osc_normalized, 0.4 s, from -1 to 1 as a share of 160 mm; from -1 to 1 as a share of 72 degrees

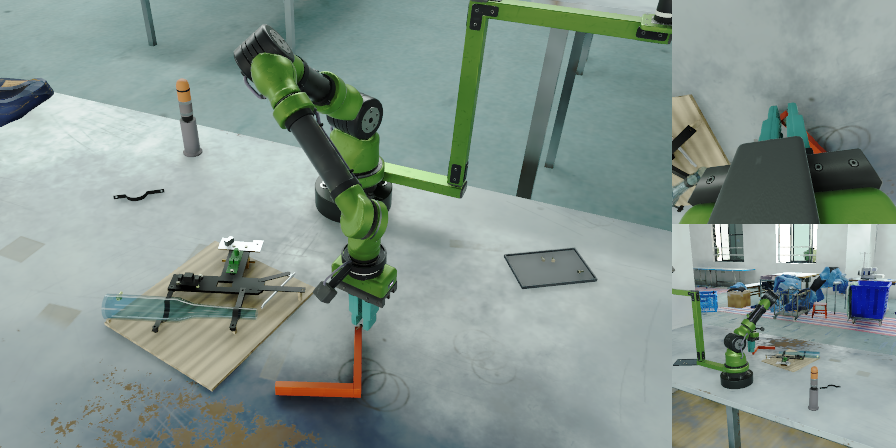R 355 168 35, -8 0 -100, 16 99 -2, 12. Camera 1054 430 787, -73 -33 -60, -41 91 0

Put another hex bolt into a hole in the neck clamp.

[-0.018, 0.008, -0.016, -0.055, -0.192, -0.036, 0.74]
